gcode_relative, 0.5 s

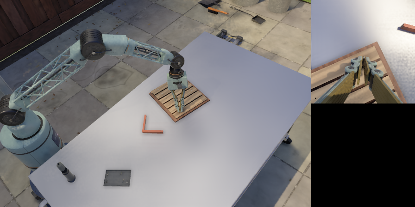R 981 -209 48, -7 -29 -95, -96 29 -2, 6. Base. Camera 623 -1182 1404, 13 61 -78, 94 -33 -10

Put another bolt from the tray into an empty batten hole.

G91 G1 X-0.3 Y0.2 Z-1.8 A0.0 B0.0 C0.0 S0.0
